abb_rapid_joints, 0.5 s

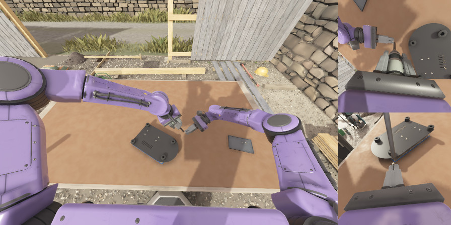R joints 87 29 48 63 18 -81 77, 503 -106 74, -36 77 -53, 90 44 3, 2. L joints 125 19 51 109 -56 -39 108, 469 -28 218, 17 -38 -91, -38 82 -42, 34. Torso joints 770. Base. Camera 127 2 721, 64 1 -77, 2 -100 0
T_ROB_R: MoveAbsJ [86.6,29.1,48.3,63.5,18.4,-80.6,77.3], vmax, fine, tool0;
T_ROB_R: g_MoveTo 1.8;
T_ROB_L: MoveAbsJ [125.4,18.6,50.9,109.1,-55.8,-38.6,107.8], vmax, fine, tool0;
T_ROB_L: g_MoveTo 34.2;
Set_torso [769.7];
Set_base [0.0,0.0,0.0];

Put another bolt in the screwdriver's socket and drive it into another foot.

T_ROB_R: MoveAbsJ [86.8,29.2,48.0,64.2,18.6,-79.2,78.3], vmax, fine, tool0;
T_ROB_R: g_MoveTo 0.0;
T_ROB_L: MoveAbsJ [125.5,18.6,50.8,109.2,-55.8,-38.4,107.8], vmax, fine, tool0;
T_ROB_L: g_MoveTo 9.9;
Set_base [-0.1,0.0,0.0];
